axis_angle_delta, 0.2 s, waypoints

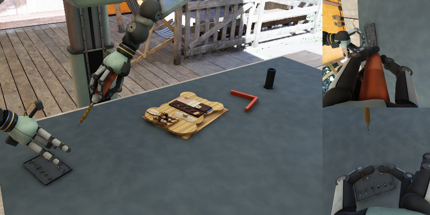R 523 -354 93, 0 69 -72, 100 6 6, 7, tips 0 -13 129, 23 101 130, 0 12 130, -23 101 131. L 501 -179 210, 2 -63 -78, -1 78 -63, 27, tips 0 17 144, 23 -2 146, 0 -28 146, -23 -3 146. Base. Camera 1332 -454 644, -74 45 -50, 52 85 0

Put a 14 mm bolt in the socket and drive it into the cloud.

right position: -0.3 -0.2 -0.2; rotation: -0.25 -0.65 0.72 16.7; gripper: 0.9; thumb: 0.0 -0.1 0.0; index: 0.0 0.1 -0.1; middle: 0.0 0.1 0.0; ring: 0.0 0.2 -0.2
left position: -1.0 4.1 0.0; rotation: 0.97 0.16 -0.17 0.7; gripper: 1.2; thumb: 0.0 -1.9 -0.9; index: 0.0 0.1 0.0; middle: 0.0 2.4 -0.9; ring: 0.0 0.1 0.0
base: 0.0 0.0 0.0
